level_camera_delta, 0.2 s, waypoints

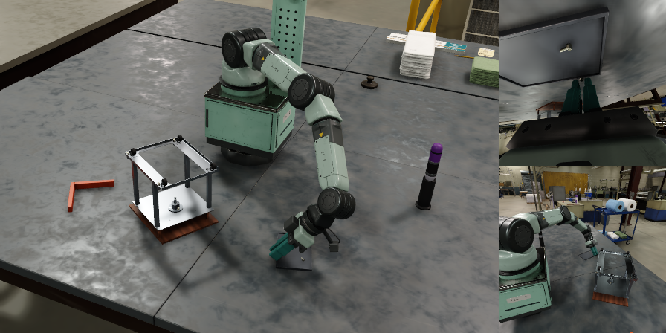R 111 999 1182, -63 78 5, -7 0 -100, 10. Camera 1026, 2 53 85, 100 -4 0

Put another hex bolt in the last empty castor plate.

R499501499500500500497
